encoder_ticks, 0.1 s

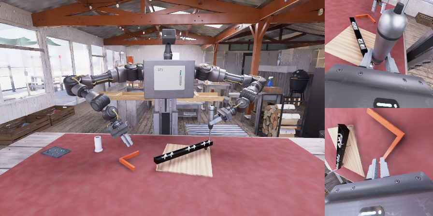R joints 68 68 -97 125 -40 -11 -37, 400 -270 83, 18 50 -85, -9 -85 -52, 9. L joints 50 73 -71 124 -39 26 -135, 356 224 182, -8 -87 -49, -100 9 0, 35. Torso joints 746. Base. Camera 1359 -188 527, -96 11 -24, 11 99 0
2821,2817,940,3467,1597,1926,1622,9,2621,2875,1236,3454,1607,2347,511,35,746,0,0,2048

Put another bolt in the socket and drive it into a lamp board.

2831,2876,946,3437,1550,1972,1682,10,2621,2876,1237,3454,1608,2348,512,0,746,0,0,2048
